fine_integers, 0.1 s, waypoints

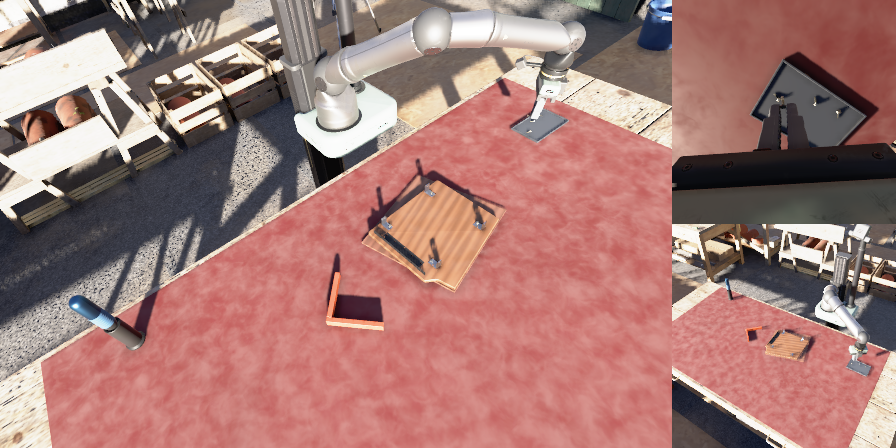R 512 406 67, -5 -7 -100, -60 80 -3, 6. Base. Camera 1000 -556 808, -57 27 -77, 58 80 -15
51242,40583,6681,9594,-29122,808,637,0,0,0

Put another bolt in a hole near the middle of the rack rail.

51962,32480,7318,4506,-29829,2748,634,-9,-12,-1
